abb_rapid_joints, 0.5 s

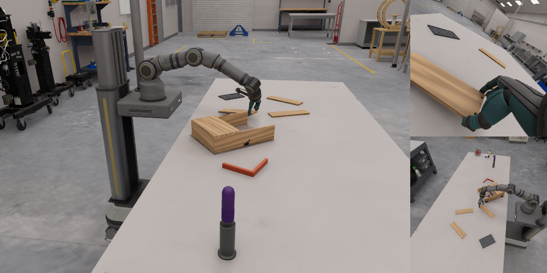R joints 6 67 -5 52 49 68 -86, 599 38 39, -21 12 -97, 50 87 0, 35, tips 13 8 104, 12 72 106, 5 38 53. Torso joints 502. Base. Camera 652 -1613 607, -17 90 -40, 98 18 -1
MoveAbsJ [6.2,66.6,-5.5,52.0,48.7,67.8,-85.9], vmax, fine, tool0;
g_MoveTo 34.5;
Set_thumb [13.2,7.8,104.4];
Set_index [12.3,71.6,105.6];
Set_middle [5.3,38.2,52.9];
Set_torso [502.1];
Set_base [0.0,0.0,0.0];

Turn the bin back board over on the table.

MoveAbsJ [6.2,68.5,-4.8,53.2,49.1,63.9,-88.8], vmax, fine, tool0;
g_MoveTo 19.5;
Set_thumb [14.3,17.6,103.5];
Set_index [13.0,61.7,104.7];
Set_middle [5.3,37.7,53.1];
